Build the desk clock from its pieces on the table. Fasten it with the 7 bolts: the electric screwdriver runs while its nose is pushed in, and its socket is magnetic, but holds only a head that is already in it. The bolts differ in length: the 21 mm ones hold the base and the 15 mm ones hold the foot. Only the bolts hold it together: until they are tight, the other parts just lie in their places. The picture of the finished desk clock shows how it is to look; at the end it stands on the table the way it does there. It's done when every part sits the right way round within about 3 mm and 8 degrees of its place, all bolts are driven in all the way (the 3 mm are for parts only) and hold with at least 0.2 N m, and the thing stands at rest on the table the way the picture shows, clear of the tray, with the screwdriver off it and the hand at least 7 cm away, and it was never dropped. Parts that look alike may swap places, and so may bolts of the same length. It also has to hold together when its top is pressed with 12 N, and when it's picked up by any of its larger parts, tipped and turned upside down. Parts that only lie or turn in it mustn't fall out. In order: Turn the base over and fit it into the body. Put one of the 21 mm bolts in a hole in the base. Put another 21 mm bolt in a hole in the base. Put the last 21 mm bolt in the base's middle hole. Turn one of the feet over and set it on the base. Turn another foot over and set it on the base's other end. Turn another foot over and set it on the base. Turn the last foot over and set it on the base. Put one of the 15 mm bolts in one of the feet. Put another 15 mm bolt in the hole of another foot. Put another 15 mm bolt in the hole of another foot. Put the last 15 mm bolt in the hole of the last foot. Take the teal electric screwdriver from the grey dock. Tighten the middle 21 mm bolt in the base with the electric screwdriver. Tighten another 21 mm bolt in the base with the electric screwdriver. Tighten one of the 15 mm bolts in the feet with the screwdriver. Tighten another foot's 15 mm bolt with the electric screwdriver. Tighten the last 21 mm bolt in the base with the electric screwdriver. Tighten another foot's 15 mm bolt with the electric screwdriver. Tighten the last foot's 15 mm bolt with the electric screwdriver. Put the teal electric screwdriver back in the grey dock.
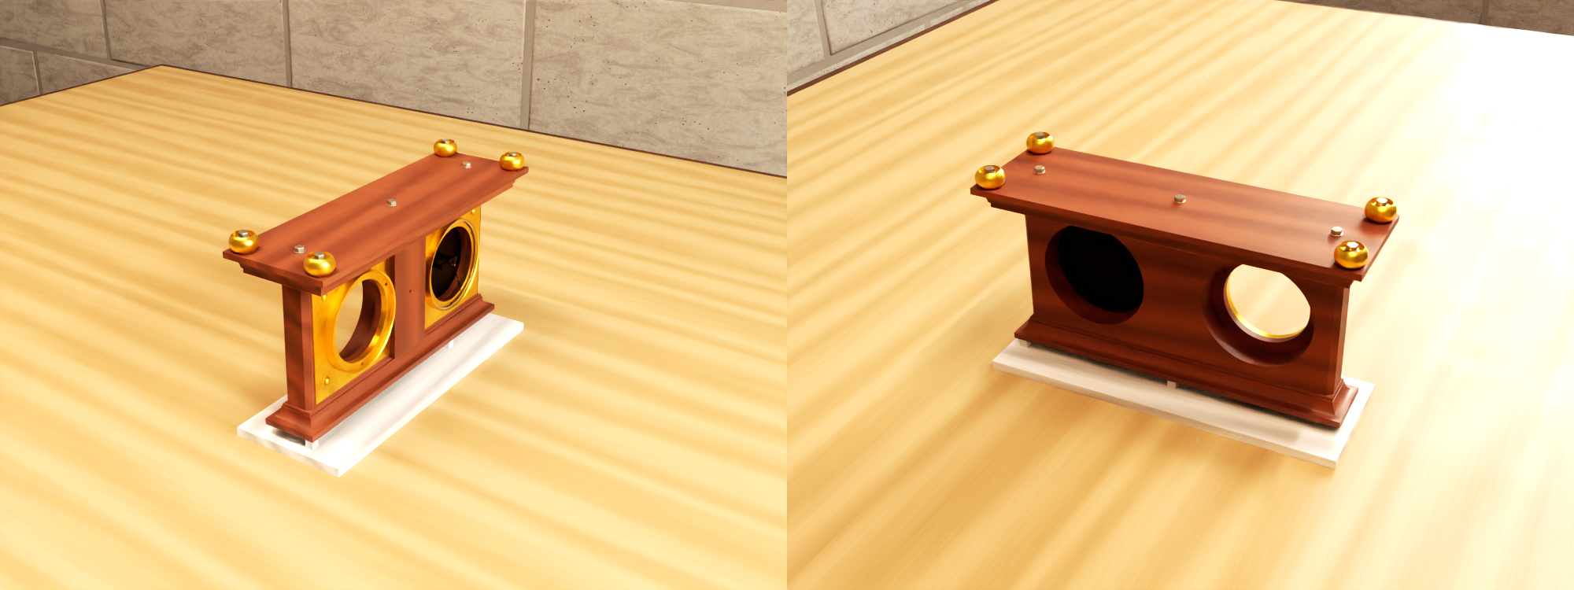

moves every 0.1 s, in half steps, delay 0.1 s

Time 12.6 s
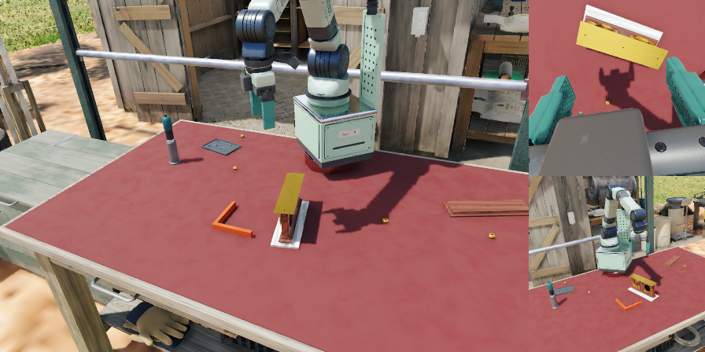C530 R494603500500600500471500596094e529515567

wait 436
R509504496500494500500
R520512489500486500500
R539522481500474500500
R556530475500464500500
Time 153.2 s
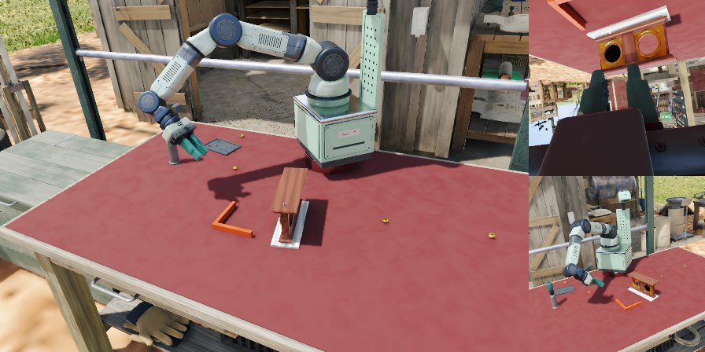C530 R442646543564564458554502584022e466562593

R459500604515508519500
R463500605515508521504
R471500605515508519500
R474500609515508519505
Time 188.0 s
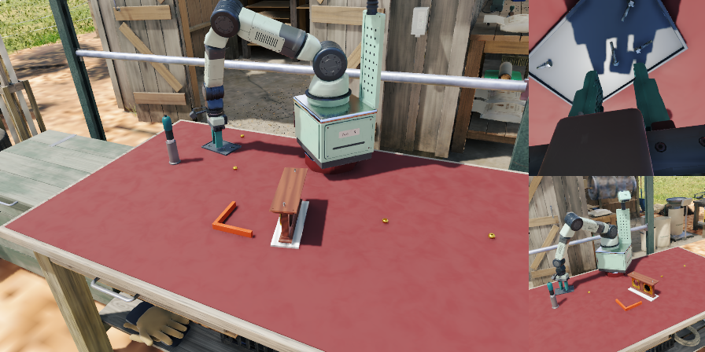C530 R441685641495600498537500407034e468555612

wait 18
R500500500500500500490
R500502500
R500506500500502500478
R500510500
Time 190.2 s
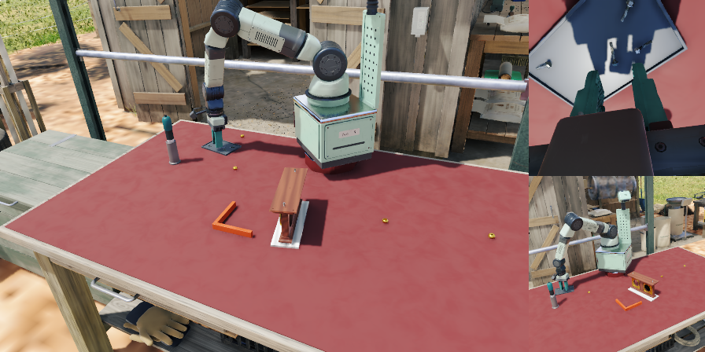C530 R441685641495600498537500407024e468555612

R500512502
R500512502
R500512500
R500510500
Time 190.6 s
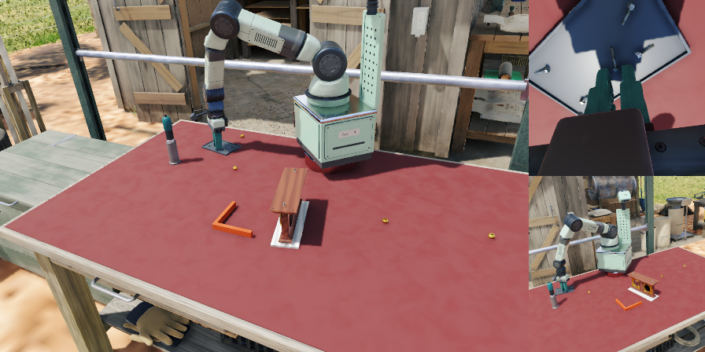C530 R441688642495600498537500407012e468557613

R500508500
R500506500
R500504500
R500504500
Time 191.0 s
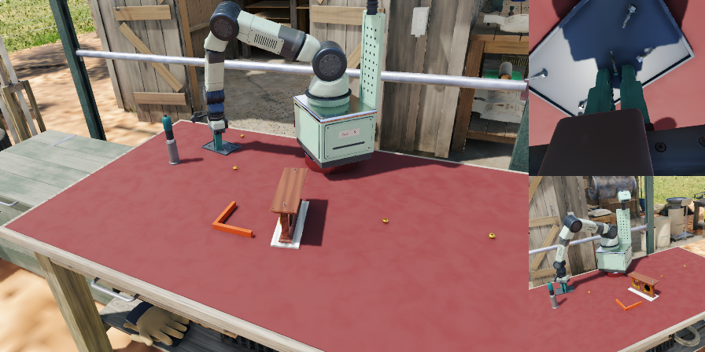C530 R441689642495600498536500407012e467558613

hold
R500500500
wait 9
R500500500500500500488
hold
hold
hold
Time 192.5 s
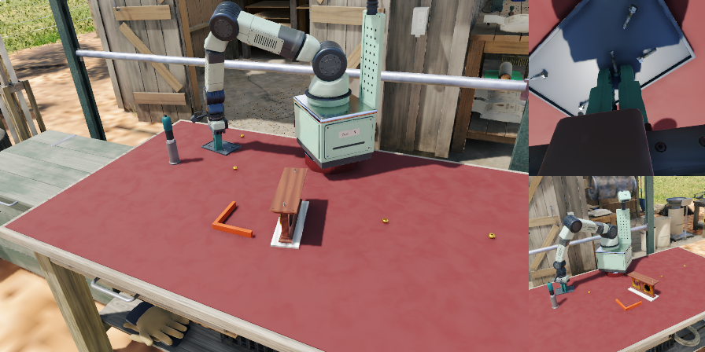C530 R441689642495600498536500407006e467558613

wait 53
R500498500
R500494500
R500484498
R499476496500498502500
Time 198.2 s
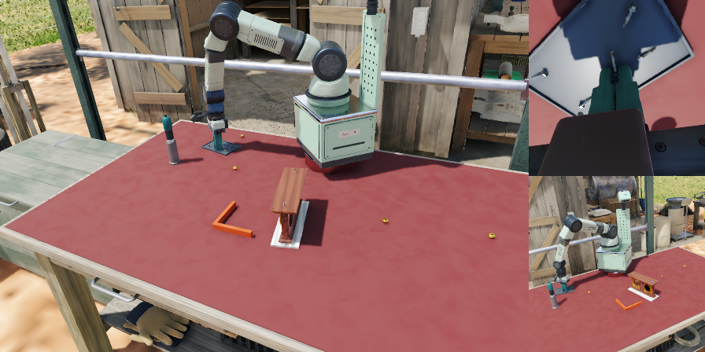C530 R441689642495600498536500407006e467558613

R497462486499494504500
R494448475497488505500
R493432461496482507500
R492418447494476512500
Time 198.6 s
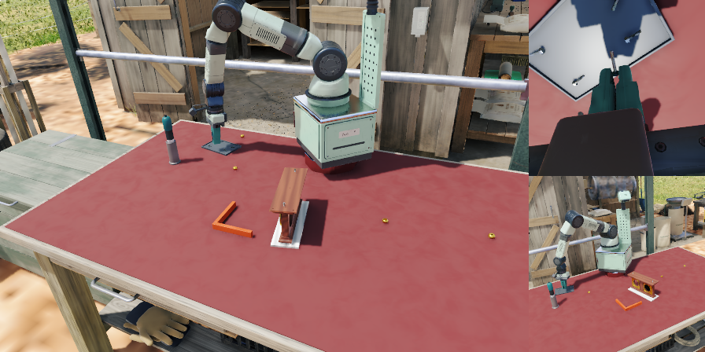C530 R440679638492600496542500409006e471551612

R492412438491472514500
R494410438491470512500
R495408435491470512500
R497408433489472513500
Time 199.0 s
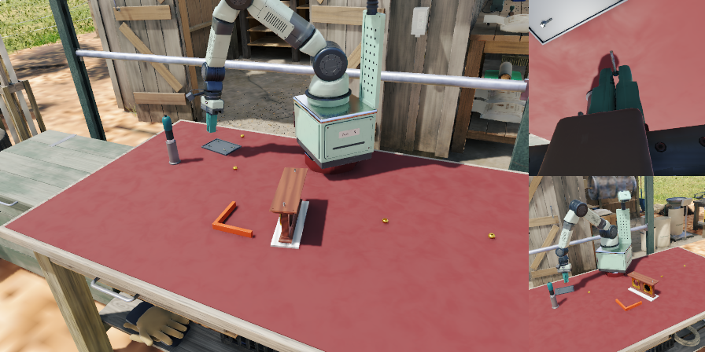C530 R438661625484598488560500420006e482535609

R500410430486470511500
R504414427486466511500
R506428421484462512500
R508448410480460513500
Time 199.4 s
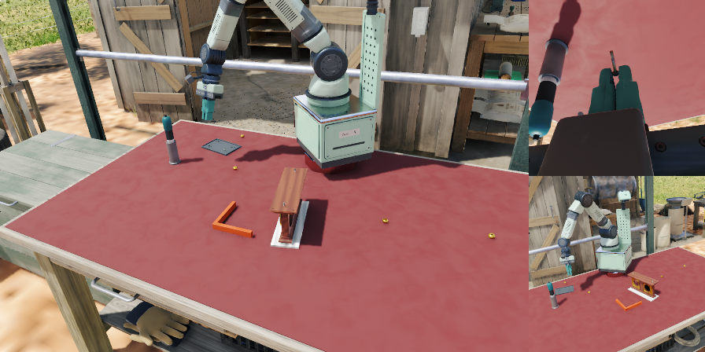C530 R439642610479595475577500436006e495522607

R514468400477454514500
R522484392475448514500
R529494386472446511500
R537500385469444507500
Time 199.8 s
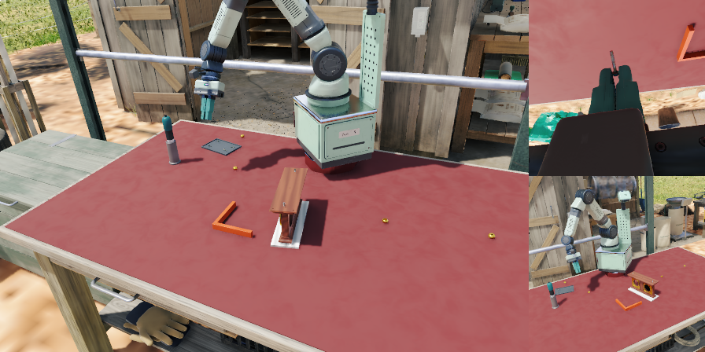C530 R442636588483587453594500466006e500519609

R542500391466444506500
R549500394466444502500
R556500397467444498500
R561500401470444495500
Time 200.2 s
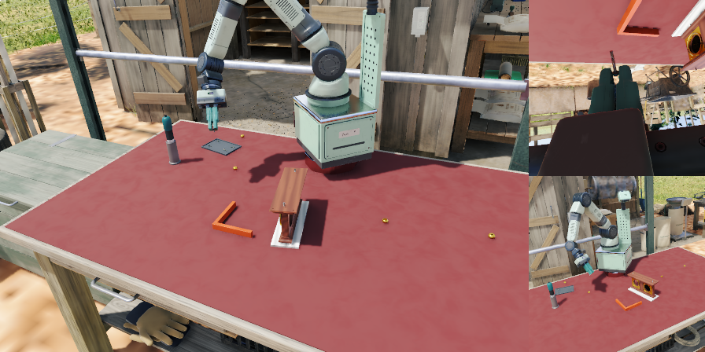C530 R452636565504573431600500507006e494523610

R566500406470446493500
R572502411469446489500
R577502416472444486500
R580500420474444484500
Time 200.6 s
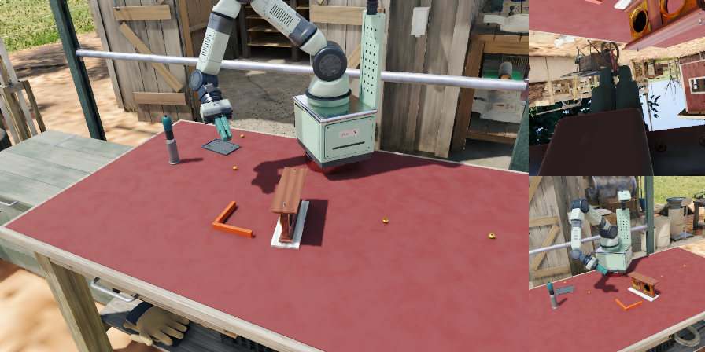C530 R466636546538555426589500545006e484532607

R585498425475444481500
R587498432477446479500
R592500437478444476500
R595500441481444474500
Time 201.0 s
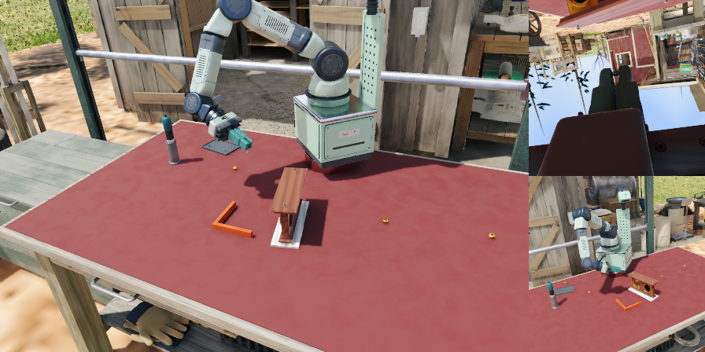C530 R484636530572535441563500577006e475544597

R591506450485446473500
R591516458488448474500
R577528470493456477500
R566534474495464481500
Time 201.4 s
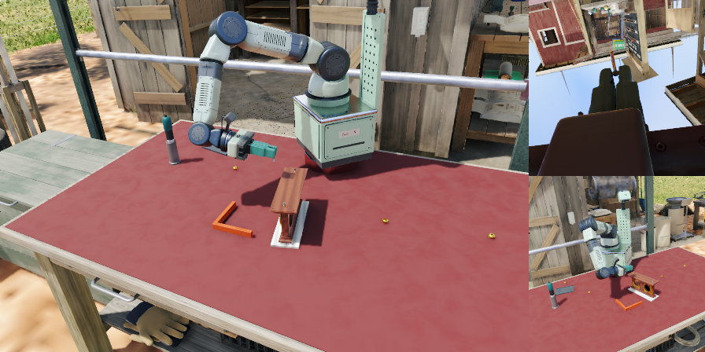C530 R503638520595514471529501596006e470560580

R545534483497476486500
R526530490498486492500
R511520495499494496500
hold
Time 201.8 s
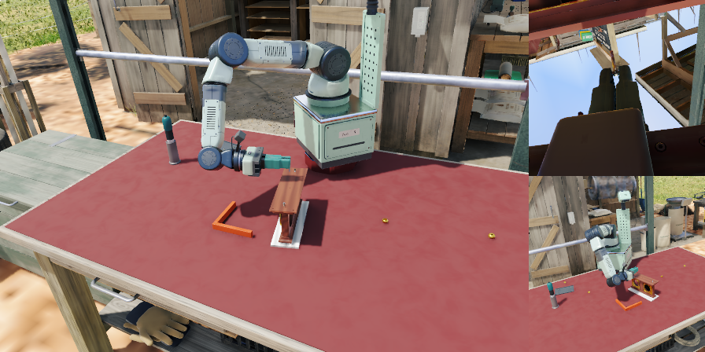C530 R512644517599505487513501599006e470574569

hold
R500500500
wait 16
R499500494
R498502482
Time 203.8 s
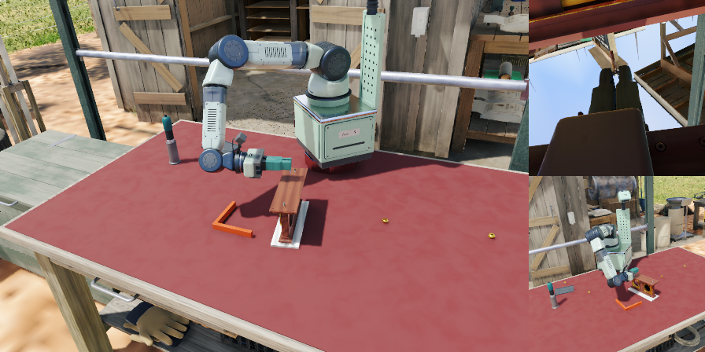C530 R512645517599504487513501599006e470575568

R496506466
R495508452
R495512454
R496516466500500500500
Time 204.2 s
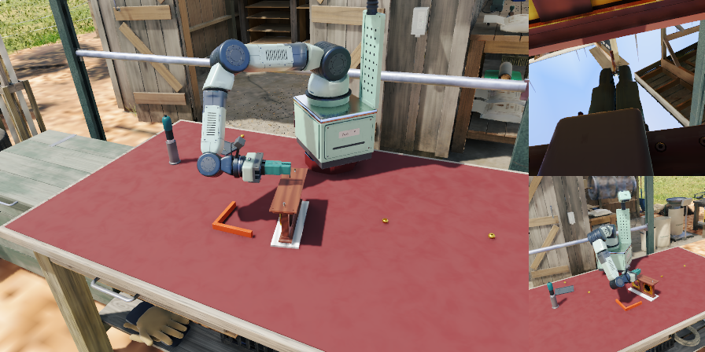C530 R511646510599504487513500599006e471579564

R499516480
R500510492
R500508498
R500508500
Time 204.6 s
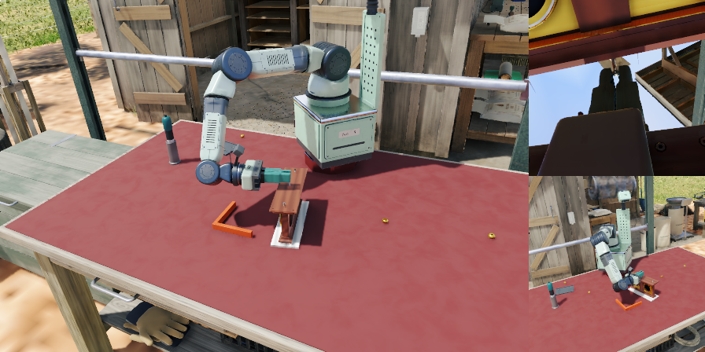C530 R511649505599504487513500599006e472583561

hold
R500502500
hold
hold
hold
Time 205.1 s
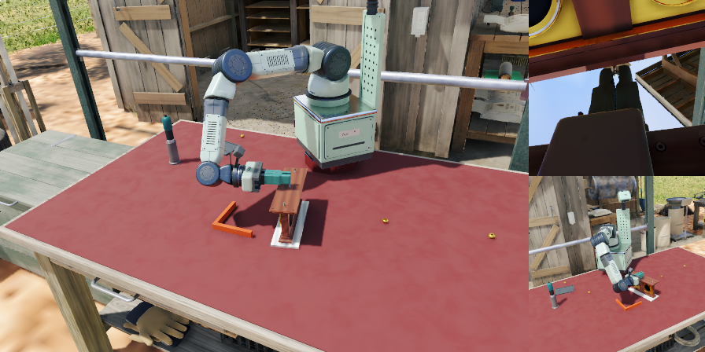C530 R511650505599504487513500599006e472584561

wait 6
R500504500
R500508500
R500508500
hold
hold
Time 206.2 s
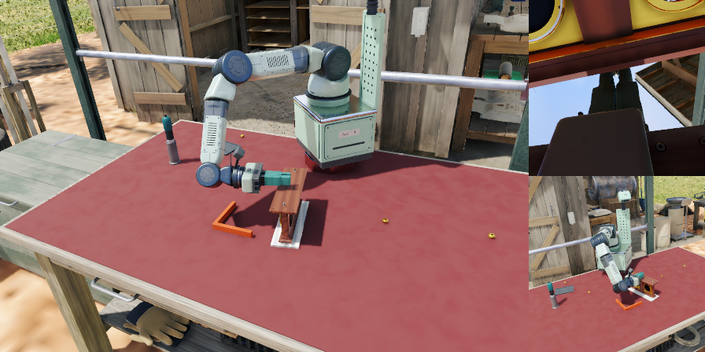C530 R511651505599504487513500599006e472585561

hold
R500502500
R500506500
R500508500
R500508500
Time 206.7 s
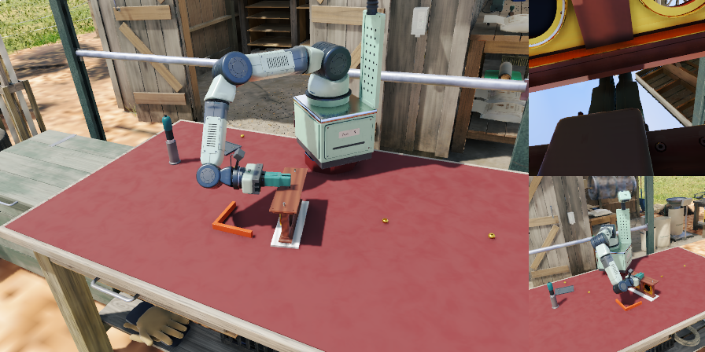C530 R511652505599504487513500599006e472586561

R500508500
R500510500
hold
hold
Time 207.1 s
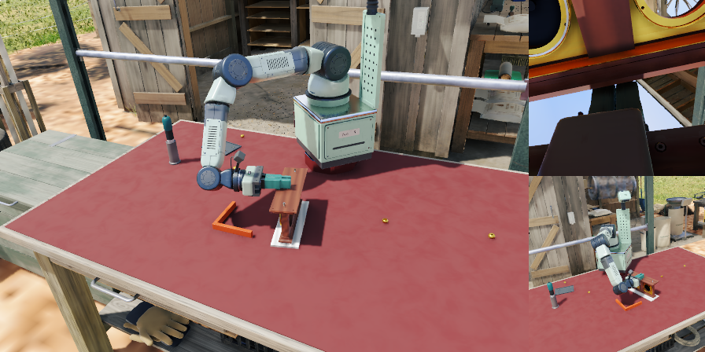C530 R511654505599504487513500599006e472588560

hold
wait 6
R500502500500500500514
R500502500500500500506
R500500500
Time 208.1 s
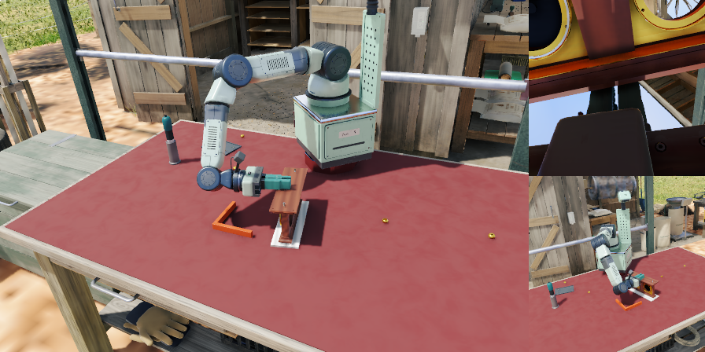C530 R511654505599504487513500599016e472588560

hold
hold
hold
hold
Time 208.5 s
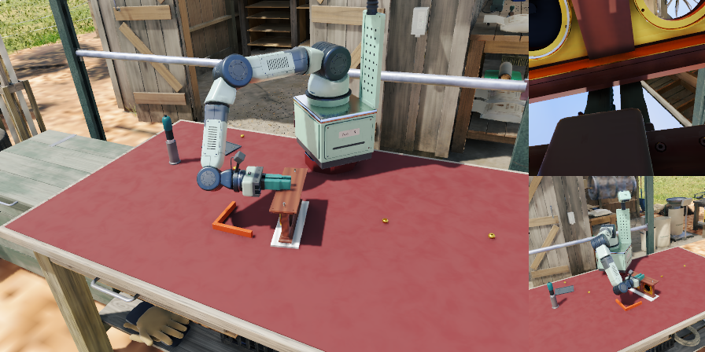C530 R511654505599504487513500599012e472588560

hold
hold
hold
hold
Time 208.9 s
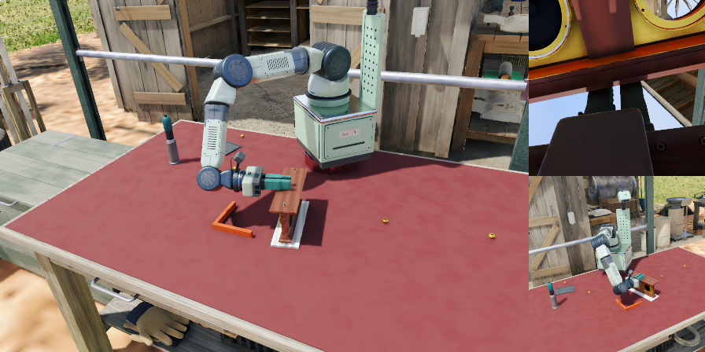C530 R511654505599504487513500599012e472588560

hold
hold
hold
hold
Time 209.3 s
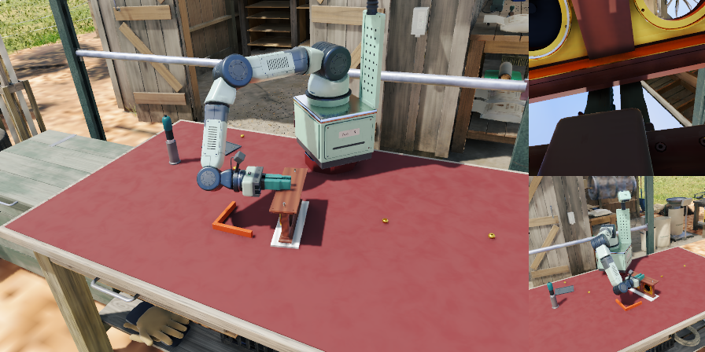C530 R511654505599504487513500599012e472588560

hold
hold
hold
hold
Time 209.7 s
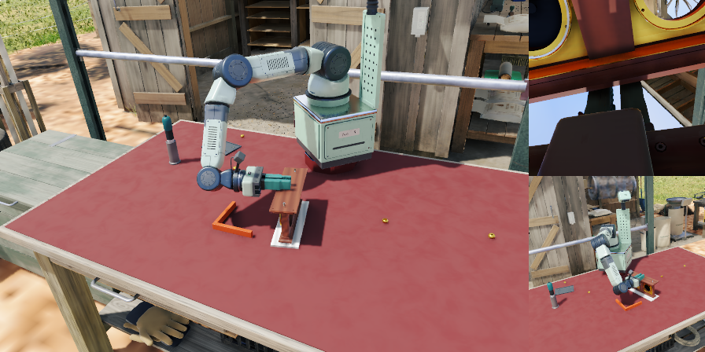C530 R511654505599504487513500599012e472588560

hold
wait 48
R500496500
R500490500
R502482500
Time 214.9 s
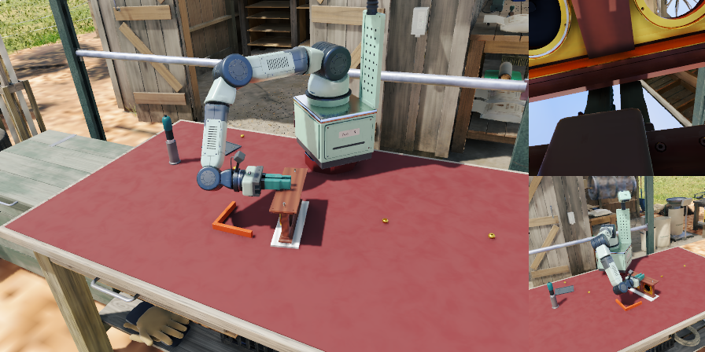C530 R511654506599504487513500599012e472588560

R505472497500498502504
R515456492501496504500
R526442490500492508500
R548438485501486512500
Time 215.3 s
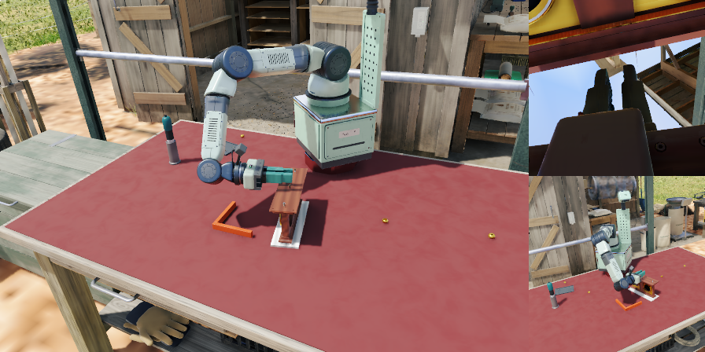C530 R513646504599506489511500599016e473582560

R565444479500482518504
R583460477501478522500
R595476476500474525504
R604490480498472527500
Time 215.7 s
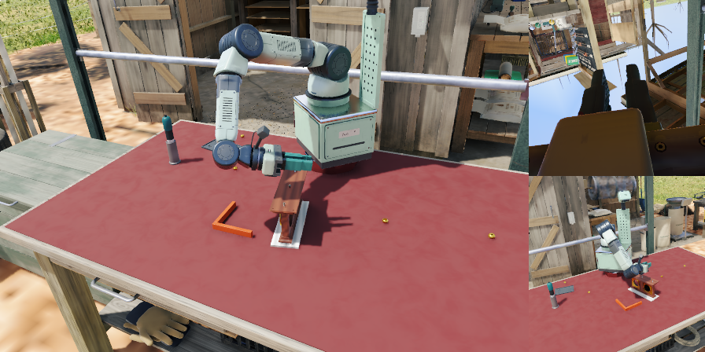C530 R528636500598520503497500600024e481566554

R609500485497472530503
R605514494496474528500
R600526497493474524503
R585548503493478522500
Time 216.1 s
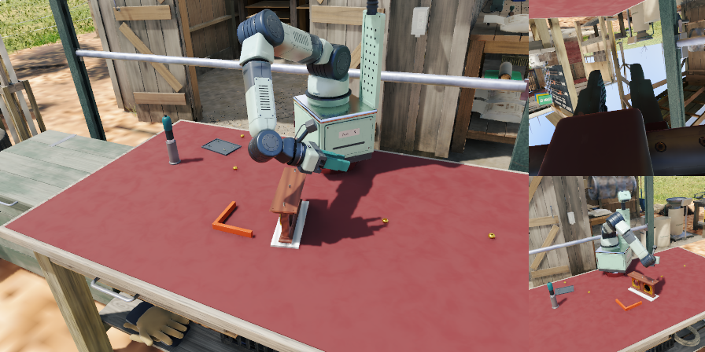C530 R551637498589540522476500597030e496557544

R573566505494480520500
R567584507496482517500
R561592504493486516504
R557596507493486514500
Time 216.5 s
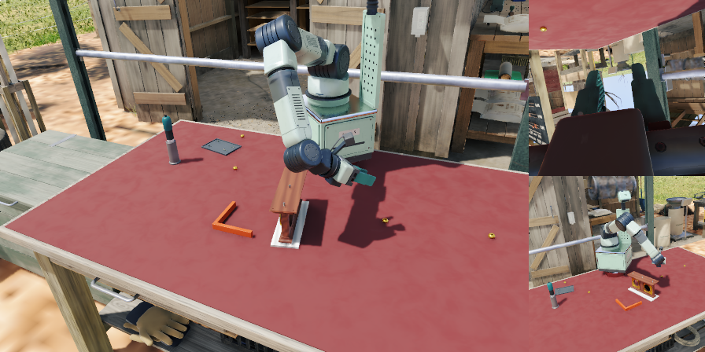C530 R566652498579552532462500593034e508559534

R558596511493486514500
R552590510493486514500
R544578510494488512500
R531562509496492507500
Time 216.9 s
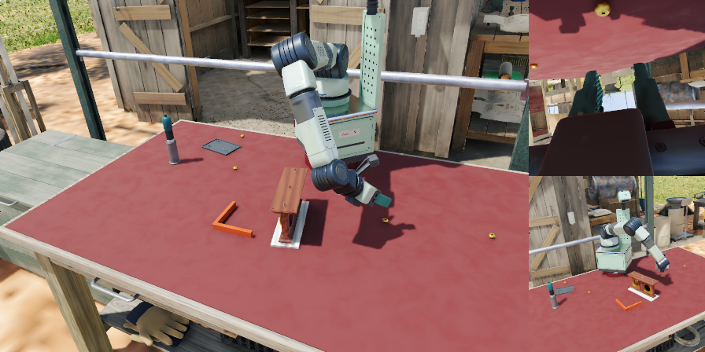C530 R578672500570561537453500588034e517569525

R518544506497496505505
R508526500
R504512499
R500504500498500500497
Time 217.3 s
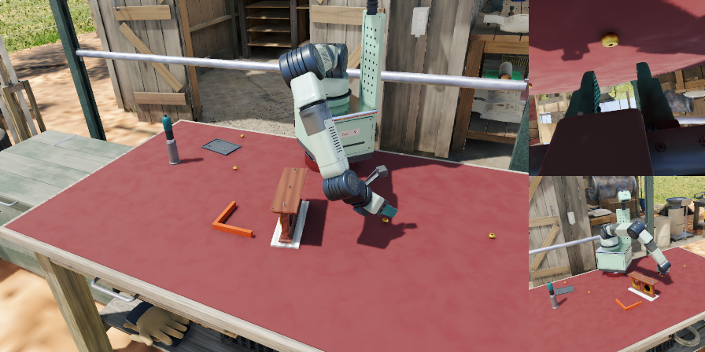C530 R581680501567564538450500587039e522576521

hold
R500500500500500500500
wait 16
R500504500500500500494
R500512500
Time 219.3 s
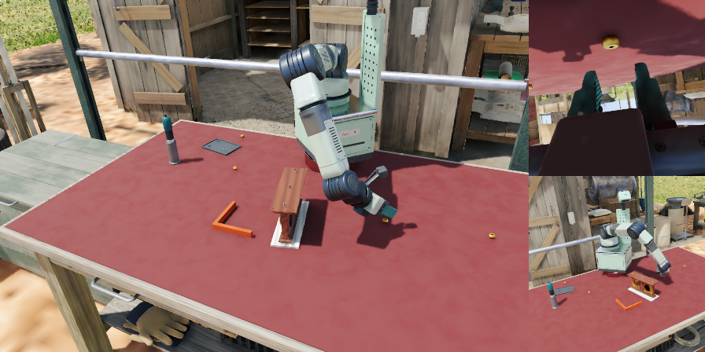C530 R581680501567564538450500587036e522576521

R502520500500500500489
R502528500
R500528500
R500522500
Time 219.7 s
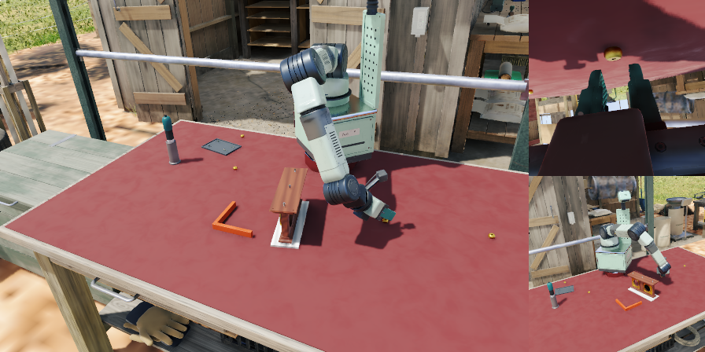C530 R582684501567564538450500587025e522579520

R500512500
hold
R500502500500500500503
hold
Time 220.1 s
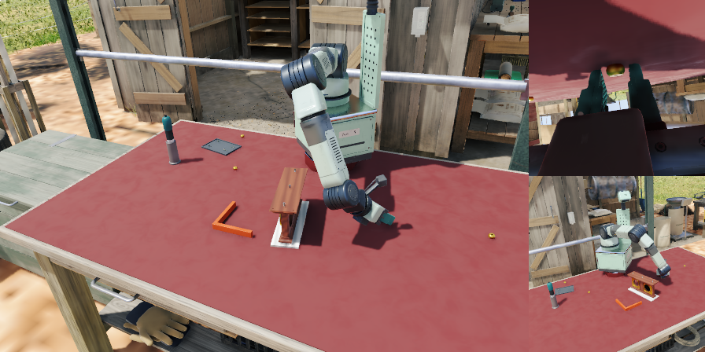C530 R581687501567564538450500587025e523582520

R500500500
R500498500500500500497
hold
R500500500
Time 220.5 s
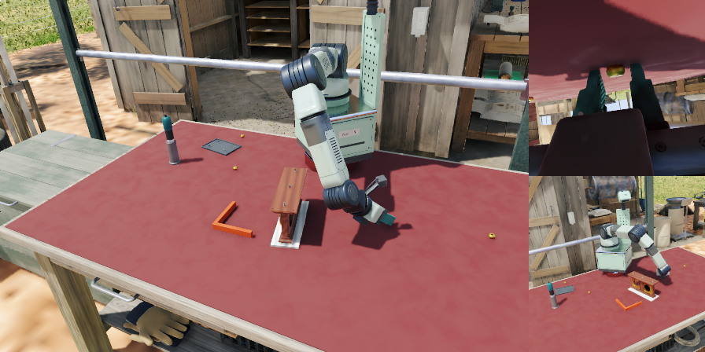C530 R582687501567564538450500587028e523582520

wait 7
R500500500500500500497
R500500500500500500496
R500500500500500500509
R500500500500500500497
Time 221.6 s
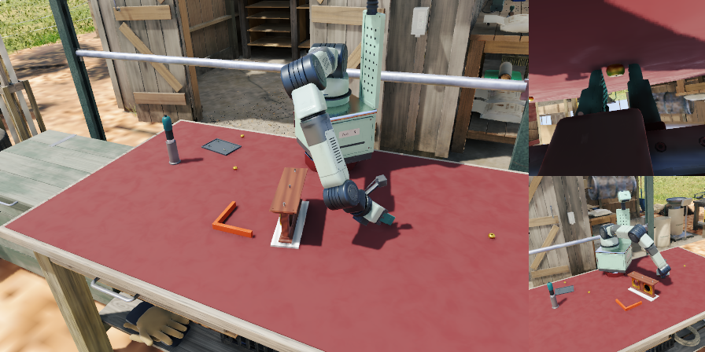C530 R581687501567564538450500587022e523582520

hold
hold
hold
R500500500500500500497
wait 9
R500500500497500505500
